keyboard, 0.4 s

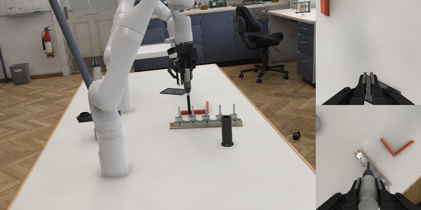R 84 393 1559, 0 100 0, 74 0 67, 32. L 69 528 1982, 0 100 -5, -100 0 4, 8. Camera 623, -3 31 95, 100 10 0

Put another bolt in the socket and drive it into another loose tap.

R> f4 x10 L> a45 f14 w67 i9 q1
